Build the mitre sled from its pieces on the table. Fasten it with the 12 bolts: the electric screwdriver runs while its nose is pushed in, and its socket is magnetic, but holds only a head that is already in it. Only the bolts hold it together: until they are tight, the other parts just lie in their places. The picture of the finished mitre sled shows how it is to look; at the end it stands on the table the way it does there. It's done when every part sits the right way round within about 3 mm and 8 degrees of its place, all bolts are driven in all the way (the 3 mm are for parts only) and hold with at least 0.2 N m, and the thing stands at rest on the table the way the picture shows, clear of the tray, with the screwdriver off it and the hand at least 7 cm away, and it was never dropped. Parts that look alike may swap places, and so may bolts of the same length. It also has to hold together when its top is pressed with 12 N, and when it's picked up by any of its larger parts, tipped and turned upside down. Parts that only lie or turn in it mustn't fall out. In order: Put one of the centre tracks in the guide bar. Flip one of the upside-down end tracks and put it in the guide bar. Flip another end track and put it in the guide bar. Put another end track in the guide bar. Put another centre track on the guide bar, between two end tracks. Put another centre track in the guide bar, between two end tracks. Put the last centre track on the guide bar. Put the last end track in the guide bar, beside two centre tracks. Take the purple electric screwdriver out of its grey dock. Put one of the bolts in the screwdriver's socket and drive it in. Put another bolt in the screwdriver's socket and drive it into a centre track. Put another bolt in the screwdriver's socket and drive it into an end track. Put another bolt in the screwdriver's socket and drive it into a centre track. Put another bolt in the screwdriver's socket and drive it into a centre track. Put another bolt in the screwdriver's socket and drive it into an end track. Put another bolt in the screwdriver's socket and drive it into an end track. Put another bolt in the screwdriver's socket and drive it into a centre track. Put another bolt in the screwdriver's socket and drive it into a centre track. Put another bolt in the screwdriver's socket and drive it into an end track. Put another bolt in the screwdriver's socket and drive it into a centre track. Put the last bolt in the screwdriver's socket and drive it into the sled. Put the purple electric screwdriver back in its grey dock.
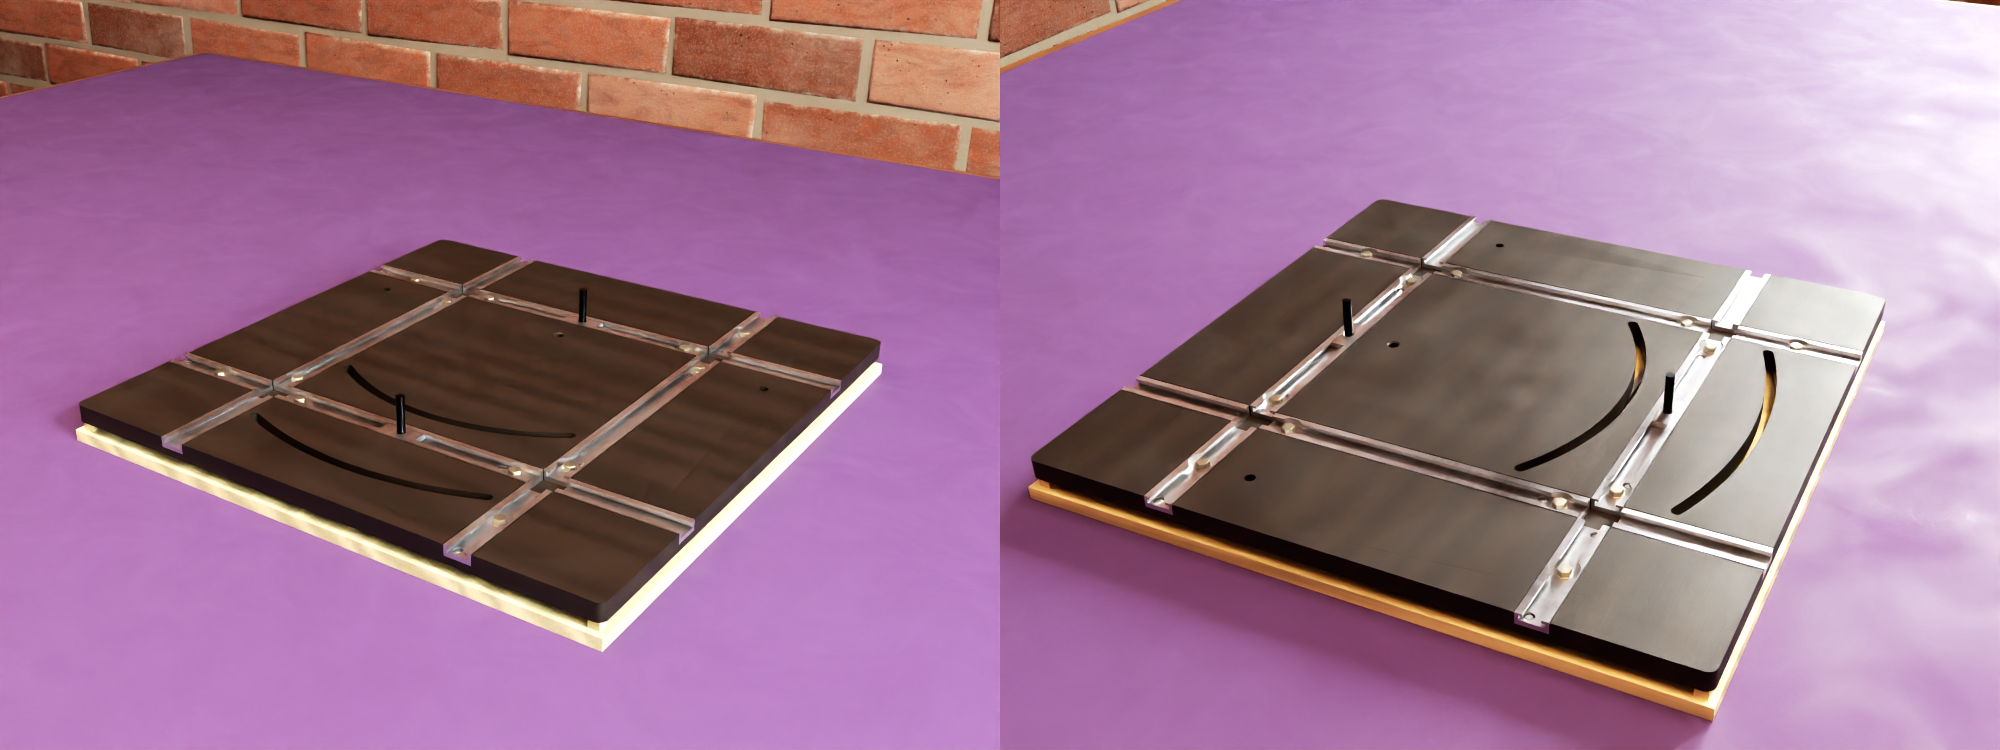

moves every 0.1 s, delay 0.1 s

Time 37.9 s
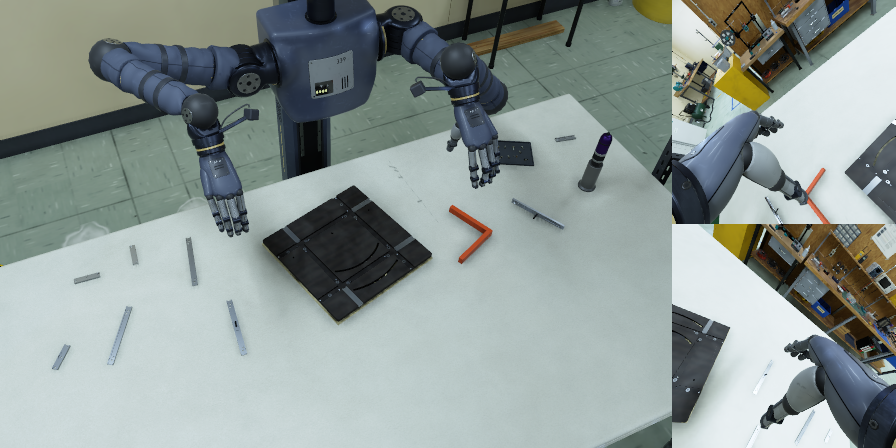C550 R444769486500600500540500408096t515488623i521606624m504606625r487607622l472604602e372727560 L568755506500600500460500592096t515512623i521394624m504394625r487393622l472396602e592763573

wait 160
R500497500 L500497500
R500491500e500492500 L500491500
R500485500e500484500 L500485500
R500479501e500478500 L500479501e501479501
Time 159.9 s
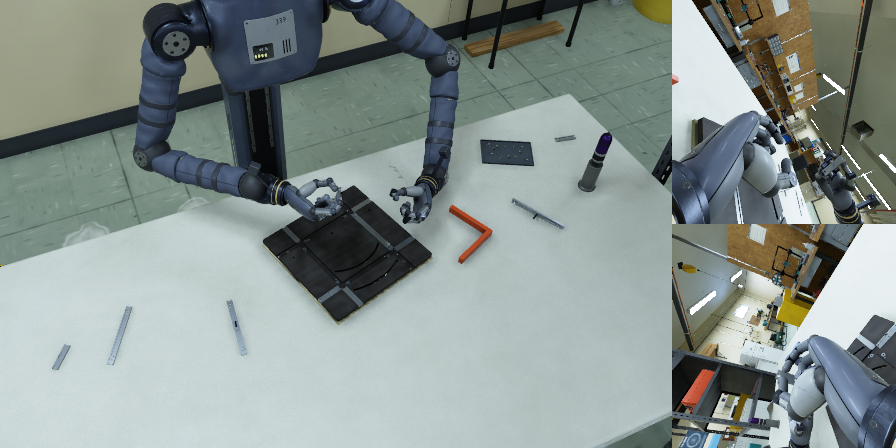C550 R505784510593474526531516406002t518535606i519558608m507545563r490543556l478542550e380794546 L535807523414469461459500591012t517473607i518434608m506457575r490460566l479461560e570774622

R524523506490493493500i500495498 L478492490
R519518505491494495500t501506497 L474490489
R512511504494496497500 L475490489
R505505502 L481493492
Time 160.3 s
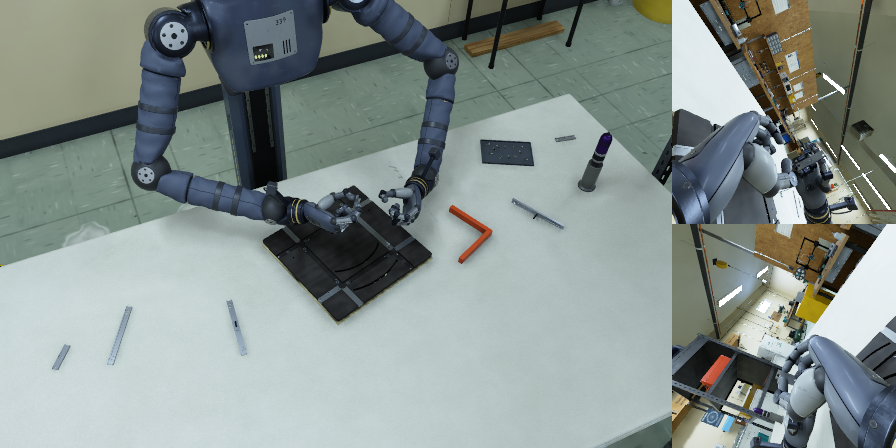C550 R514792513587469538540501409002t518535606i518558608m507545563r490543556l478542550e389789532 L526804518414469461459500591012t517473607i518434608m506457575r490460566l479461560e568776621

R502502501499499500500 L487496495
L493498498
hold
hold
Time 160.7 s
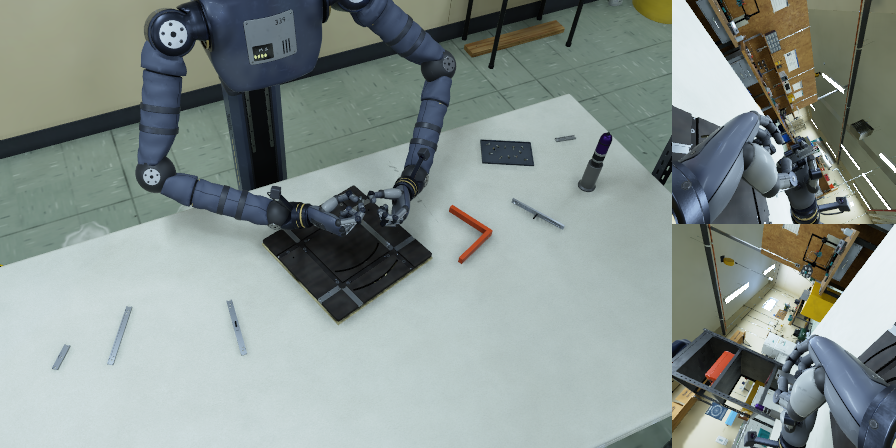C550 R515793513586469540542499409002t518535606i518558608m507545563r490543556l478542550e390788531 L521802516414469461459500591012t517473607i518434608m506457575r490460566l479461560e568777620

hold
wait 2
Ri501495497
hold
hold
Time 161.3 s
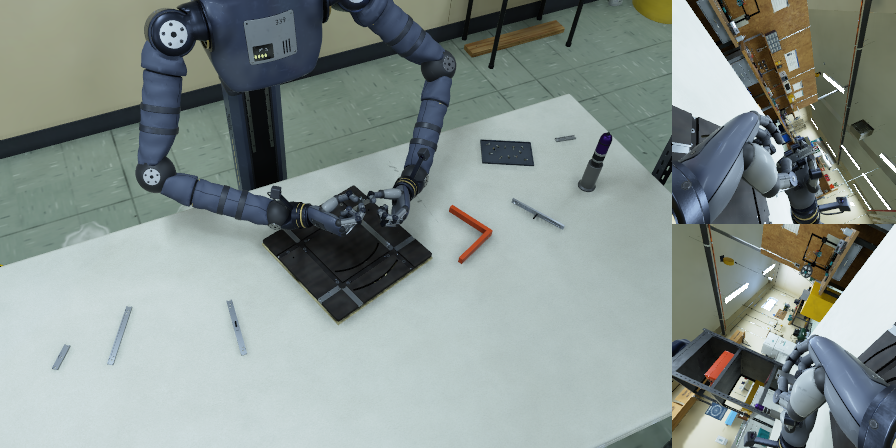C550 R515793513586469540542499409002t518535606i518558608m507545563r490543556l478542550e390788531 L521802516414469461459500591012t517473607i518434608m506457575r490460566l479461560e568777620

hold
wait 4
L498499499500499501500
L496499498499498503500
L492498497497497507500
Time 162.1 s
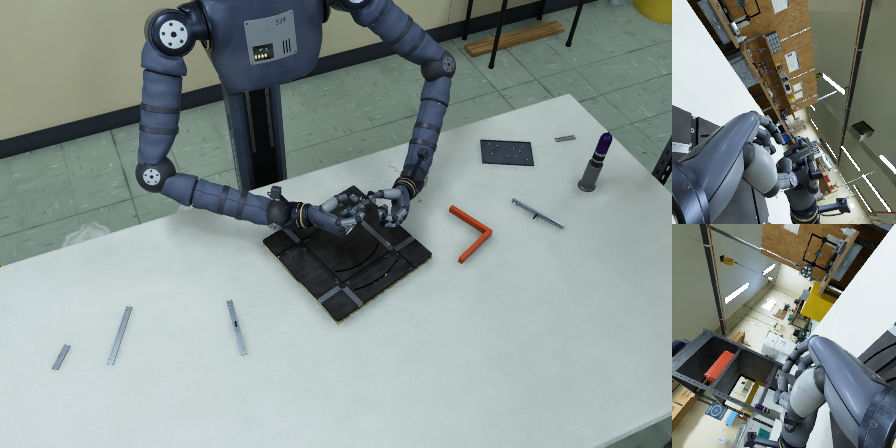C550 R515793513586469540542499409002t518535606i518558608m507545563r490543556l478542550e390788531 L520802516415467460457499590012t517473607i518434608m506457575r490460566l479461560e567778620

L489497494496496510500
L487496494497496510500
L487495494497497508500
L489496495498498505500
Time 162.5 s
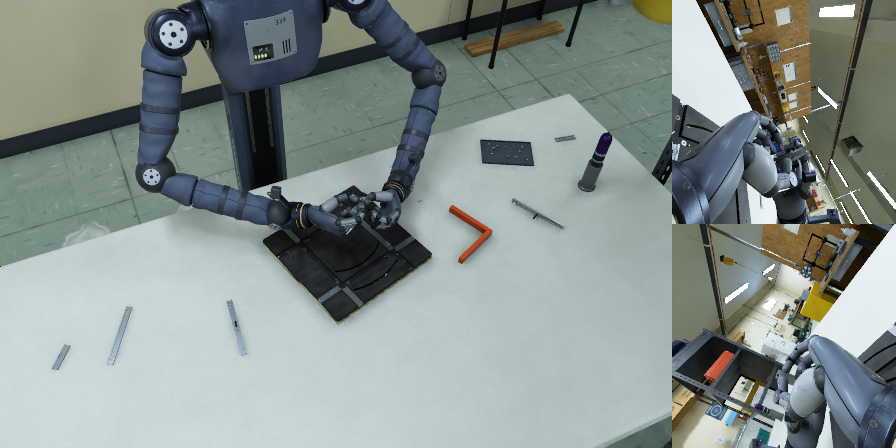C550 R515793513586469540542499409002t518535606i518558608m507545563r490543556l478542550e390788531 L515800513422454457453498588012t517473607i518434608m506457575r490460566l479461560e560784619

L492496496
L495496497
hold
L498499499
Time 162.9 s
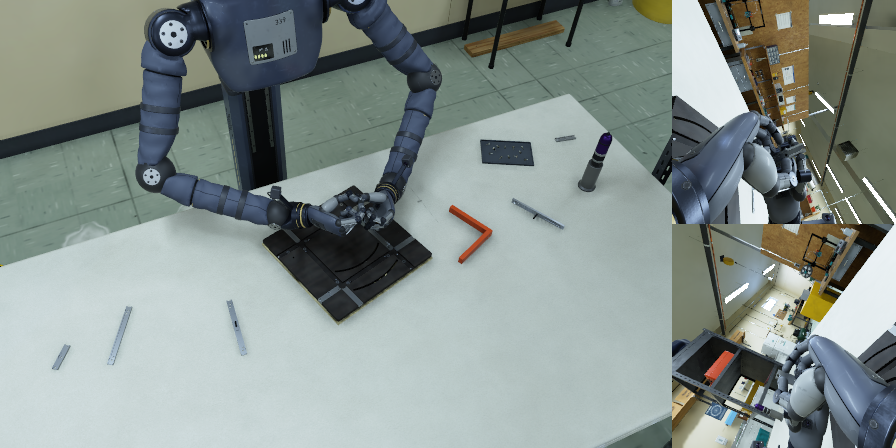C550 R515793513586469540542499409002t518535606i518558608m507545563r490543556l478542550e390788531 L513799512424452457452498588012t517473607i518434608m506457575r490460566l479461560e559785618

Lt500498500i500501500
hold
Lt500496499i500504499m500500498r500500499l500500499
Lt501494498i501506498m500500497r500500497l501500497
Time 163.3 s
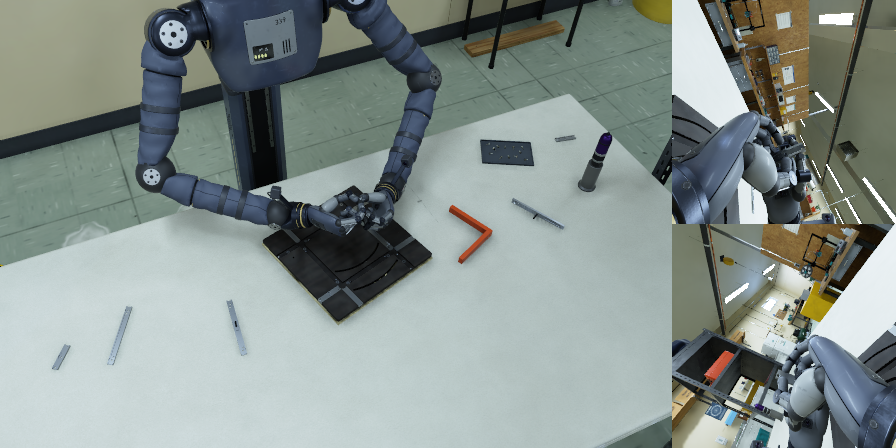C550 R515793513586469540542499409002t518535606i518558608m507545563r490543556l478542550e390788531 L513798512423452457452498588010t517471606i518435607m506457574r490460566l479461559e559785618

Lt501494498m500500497
Li501504498m500500497r500500497l501499497
Lt500497499i500502500m500500497r500500497l501500497
Lm500500497r500500497l500500498
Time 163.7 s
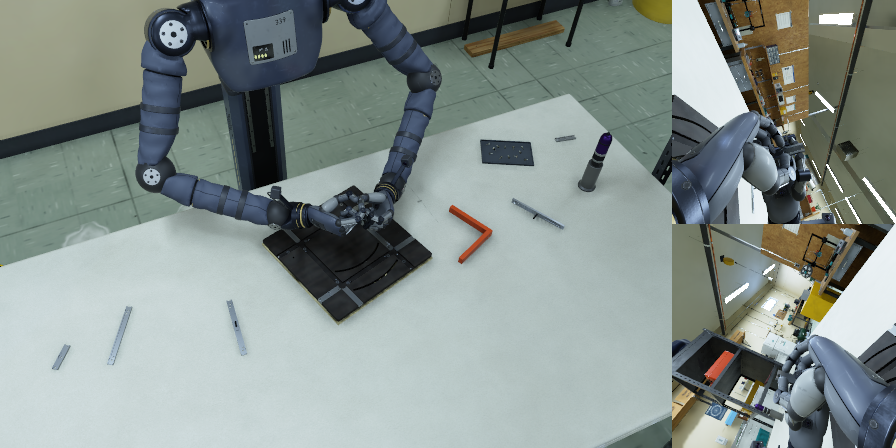C550 R515793513586469540542499409002t518535605i518559608m507545563r490543556l478542550e390788531 L513799512423452457452498588003t518466605i519440606m506457570r490460562l479460556e559785618

Lt500497499i500502500m500500497r500500497l500500498
Lm500500497r500500497l500500498
Lt501495499i501505499m500500497l500499498
Lm500500497r500499498l500499498
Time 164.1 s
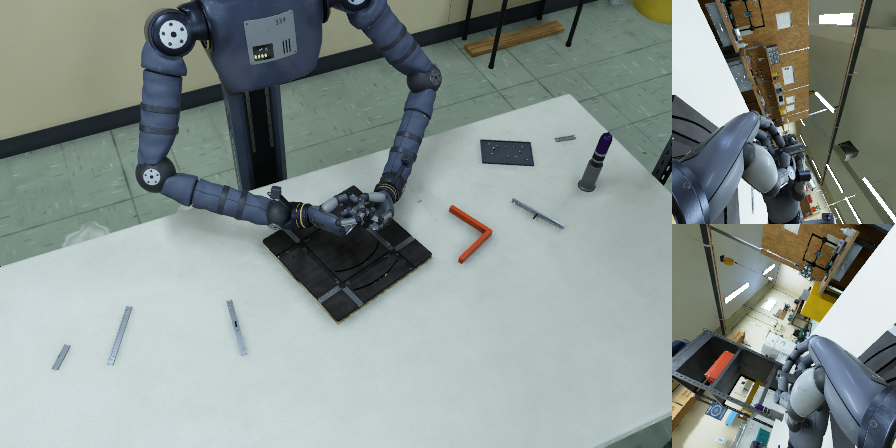C550 R515793513586469540542499409002t518535605i518559608m507545563r490543556l478542550e390788531 L513799512423452457452498588002t518466605i518440607m506457566r491460558l479460553e559785618

Lm500500497
L500499500t500494497m500499498l500499499
Lt500493497i501505497r499499499
Rt501505498 Lm500499499
Rt500502499i500497499 Lr499499499l500499499
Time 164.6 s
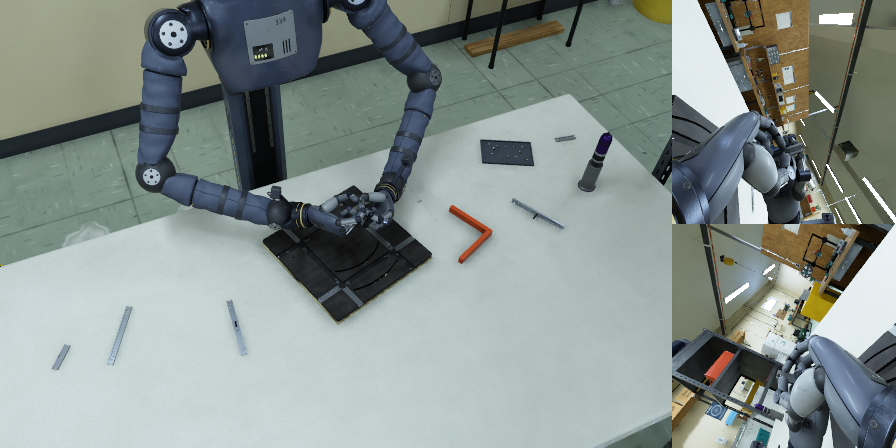C550 R515793513586469540542499409002t518535605i518559608m507545563r490543556l478542550e390788531 L513798512423452457452498588002t518466606i519441607m506456563r490459557l479459551e559785618

Rt500499500i500501500 Lr500498499
Rt500498500i500502500
Rt500496502i500503500
Rt500495501i499504500
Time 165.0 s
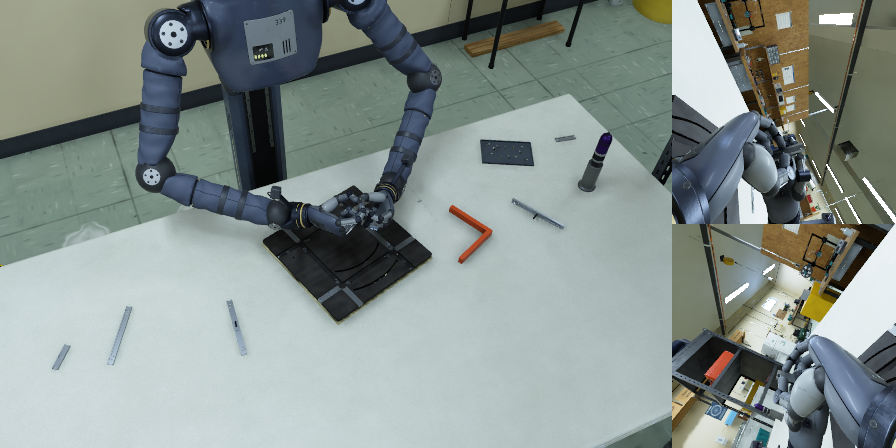C550 R515793513586470540542499409004t518534605i518560608m507545563r490543556l478542550e390788531 L513798512423452457452498588002t517465606i519441607m506455563r490457556l478458551e559785618

Rt500495501i499505500m500499503r500499502l500498502
Rm500500506r500499504l500499503
Rm500500506r500497505l501498506
Rt499499500m500500506r500499506l501498505
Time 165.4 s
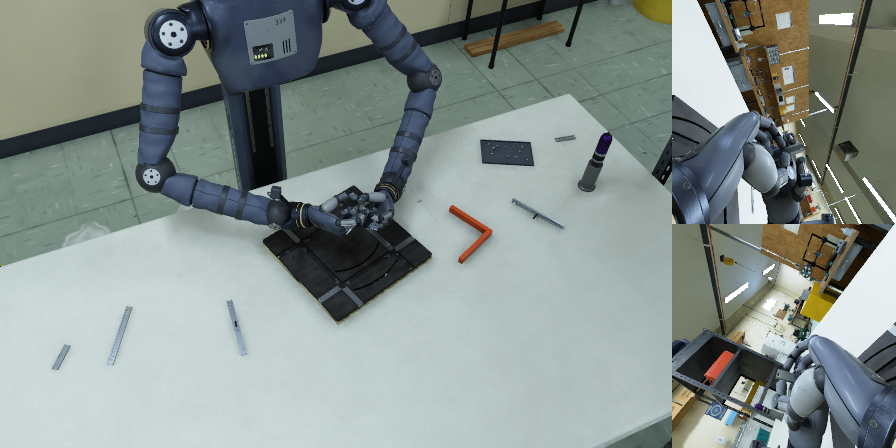C550 R515793513586469540542499409011t518529606i517565608m507544567r490542559l478541553e390788531 L513798512423452457452498588002t517465606i519441607m506455563r490457556l478458551e559785618

Rm499499505l500499502 Lt501494497
Rm499499504r500500504l500500502
Rm500500503l500500502
Rr500500502 Li500505498
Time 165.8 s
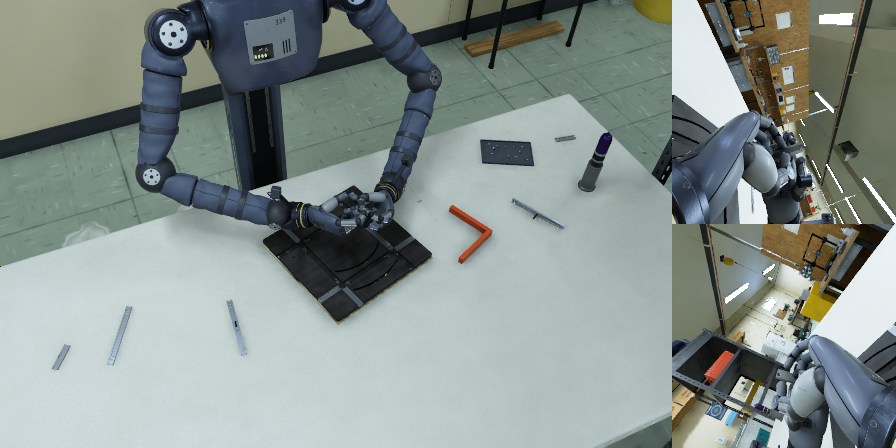C550 R515793513586469540542499409011t517528606i517566608m506543573r490540564l479540557e390788531 L513798512423452457452498588002t518465606i519441607m506455563r490457556l478458551e559785618

Rl500500502
R498500500
R496501499l500500501 Lt501493497
R491504496
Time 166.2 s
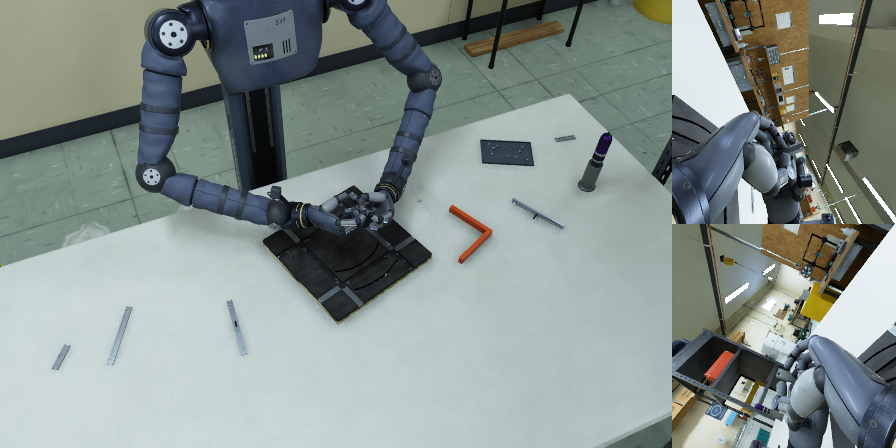C550 R514793513586469540542499409012t517528606i517566608m507544574r490541566l479539559e389788531 L513798512423452457452498588002t518465606i518441607m506455563r490457556l478458551e559785618

R485506493
R479507491
R475508490
R478507491
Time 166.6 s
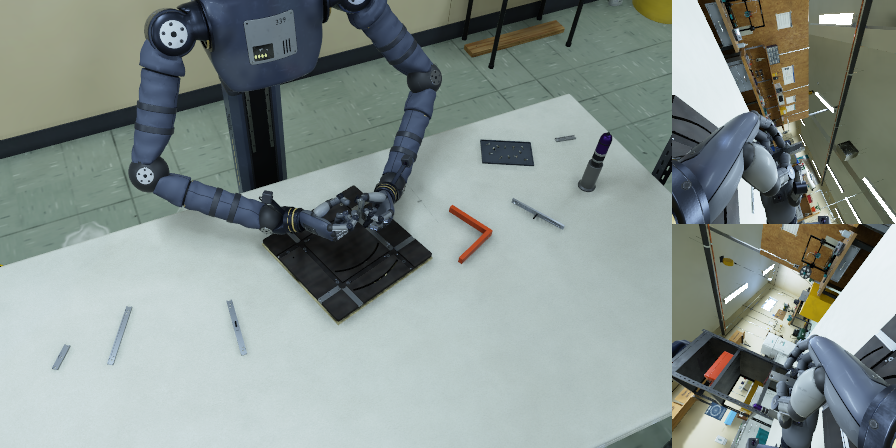C550 R507796510587470540542499409012t517528606i517566608m507544574r490541566l479539560e383785529 L513798512423452457452498588002t518465607i518441607m506455563r490457556l478458551e559785618

R486505494
R494502497
hold
hold
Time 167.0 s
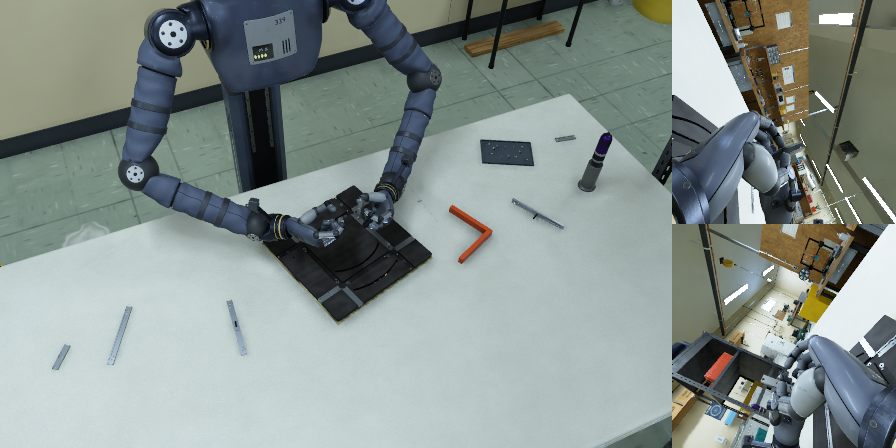C550 R502798508586469540542499409012t517528606i517566608m507544574r490541566l479539560e381784529 L513798512423452457452498588002t518465607i518441607m506455563r490457556l478458551e559785618

hold
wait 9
R497498499499501500500t500499500i500501500 L499500500500499499500
R492493496498502501500 L496499499500498496500
R483484494495505503500 L492497498500498492500
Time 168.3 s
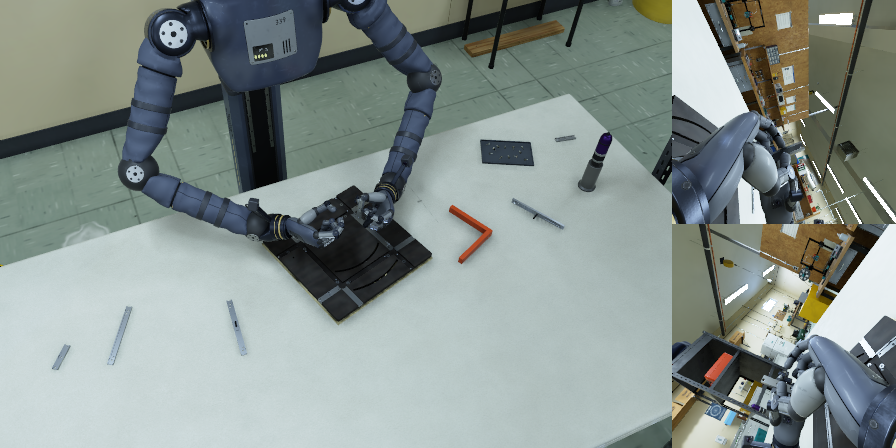C550 R501797507587470539541498409012t517528606i517566608m507544574r490541566l479539560e379784529 L512798512423453456451498587002t518465607i518441607m506455563r490457556l478458551e558785618

R474474493492508505500 L488496497500497487500
R468467492490508507500 L485494498500496484500
R466463491489508508500 L484493500500496483500
R465461491489507508500 L485493502501496482500
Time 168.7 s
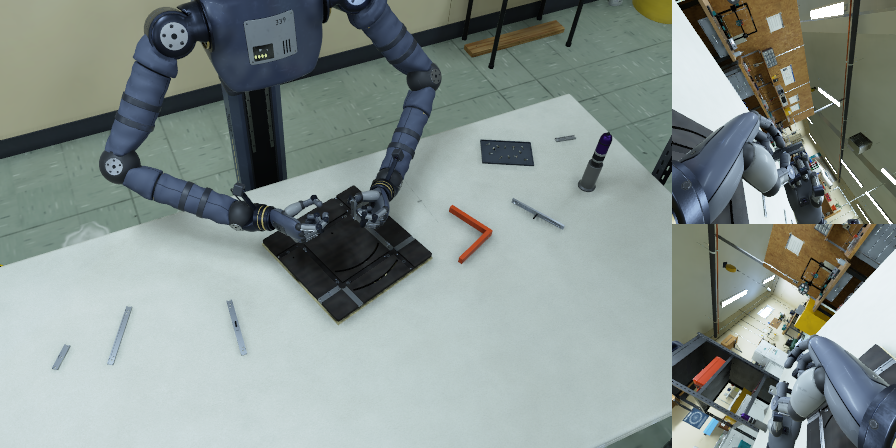C550 R490786503593483533531490406013t517527606i517567608m507544574r490541566l479539560e363779534 L507797510418469452448508585002t518465607i518441607m506455563r490457556l478458551e559786621

R464460493490505508500 L487495504502497481500
R463460495490503508500 L488495507503498482500
R462461496490502508500 L489495509503498482500
R463464497490500508500 L490495511504499482500
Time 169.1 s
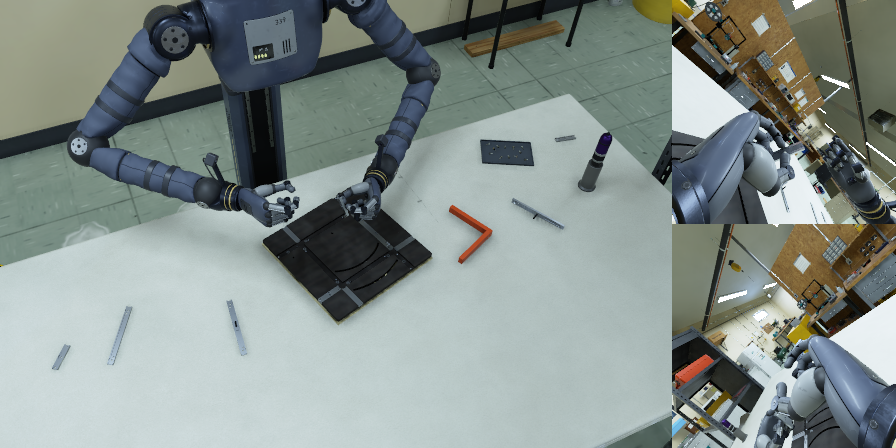C550 R474770500596500527527479406013t517527606i517567608m507544574r490541566l479539560e346766538 L501796512415494448448520583002t518465607i518441607m506455563r490457556l478458551e558786628

R464468497491497508500 L492495513504500482500
R469475497493497506500 L494496515505501482500
R478484497495497504500 L495497516506502482500i501506497
R488491498 L496498518506503482500
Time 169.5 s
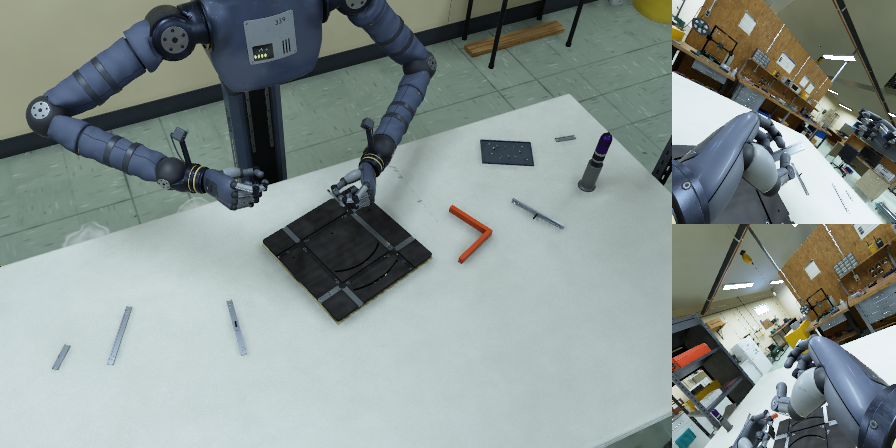C550 R459758499595514529532471410013t517527606i517567608m507544574r490541566l479539560e335742536 L498795518417521449455527585002t518465607i518441607m506455563r490457556l478458551e556786637

L498500520506504483500
L499501521507505484500
L500502521507506484500
L500504521507508484500
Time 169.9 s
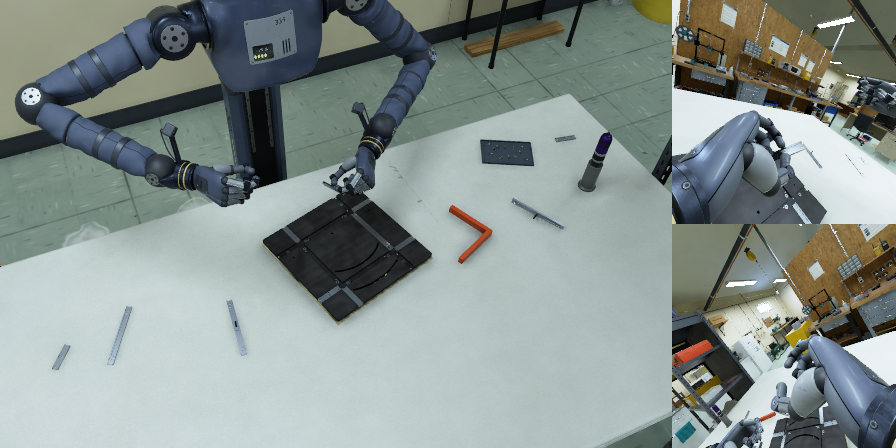C550 R457756498594514530533470411013t517527606i517567608m507544574r490541566l479539560e334740536 L497796527422547458468528590002t518465607i518441607m506455563r490457556l478458551e560782643

L501505521507509485500
L502506520507510486500
L503507519507511487500
L503508518506512487500
